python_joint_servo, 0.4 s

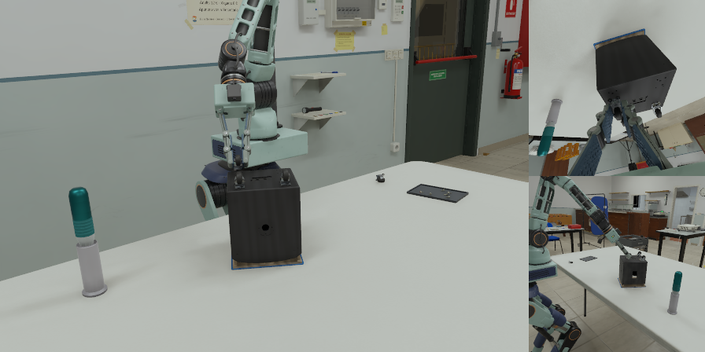R joints -9 14 -57 126 -104 -20 -79, 446 -343 972, 54 -34 -77, 53 85 0, 19. Torso joints 280. Base. Camera 1296 -863 1216, -79 55 -28, 58 81 -5
arm.servo_j([-0.150, 0.252, -0.993, 2.196, -1.823, -0.342, -1.376])
arm.gripper.move(0.019)
torso.move(0.280)
base.move(0.000, 0.000, 0.000)

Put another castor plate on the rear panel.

arm.servo_j([-0.119, 0.266, -0.960, 2.207, -1.746, -0.337, -1.450])
arm.gripper.move(0.000)
